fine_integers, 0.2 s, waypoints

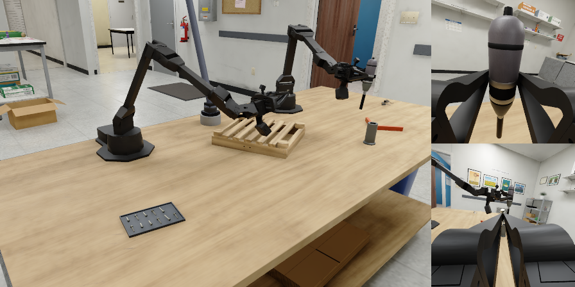R 472 -36 235, 25 95 20, 93 -29 21, 2. L 605 278 280, 95 -33 2, -33 -94 13, 35. Camera 1199 -961 512, -71 59 -37, 64 77 0
47200,-3593,23484,-11584,-11100,-16722,167,60524,27774,27966,19840,-1980,19822,3512

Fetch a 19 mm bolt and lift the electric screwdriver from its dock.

47603,-1850,24484,-12196,-8083,-16972,0,58373,20468,32966,18451,-1850,18328,2510
